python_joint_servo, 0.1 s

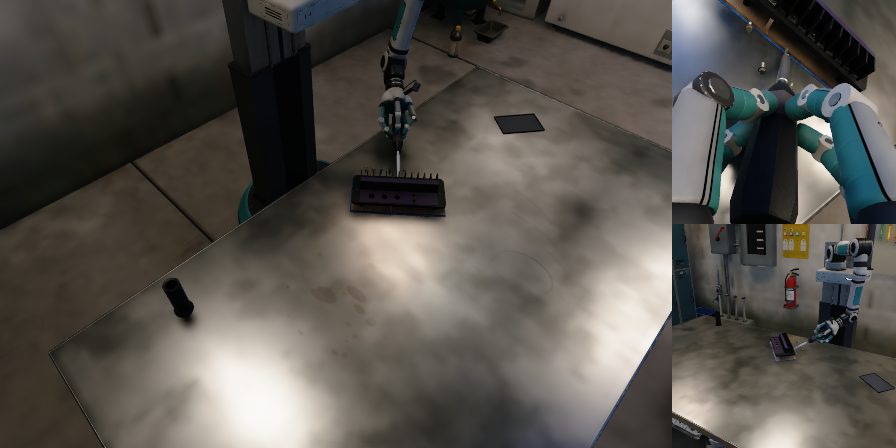R joints -39 74 117 -100 64 -59, 457 38 77, 61 -64 -46, -79 -54 -29, 26, tips 0 -22 143, 15 -5 143, 5 17 142, -19 15 144, -25 -11 145. Torso joints 832. Base. Camera 1103 -917 973, -45 46 -76, 73 69 -1
arm.servo_j([-0.684, 1.292, 2.039, -1.745, 1.112, -1.026])
arm.gripper.move(0.026)
arm.move_thumb(0.000, -0.022, 0.143)
arm.move_index(0.015, -0.005, 0.143)
arm.move_middle(0.005, 0.017, 0.142)
arm.move_ring(-0.019, 0.015, 0.144)
arm.move_little(-0.025, -0.011, 0.145)
torso.move(0.832)
base.move(0.000, 0.000, 0.000)

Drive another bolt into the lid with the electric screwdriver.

arm.servo_j([-0.677, 1.287, 2.043, -1.752, 1.109, -1.027])
arm.gripper.move(0.011)
arm.move_thumb(0.000, 0.002, 0.127)
arm.move_index(-0.013, 0.003, 0.122)
arm.move_middle(-0.007, -0.011, 0.119)
arm.move_ring(0.002, -0.018, 0.113)
arm.move_little(0.012, 0.007, 0.113)
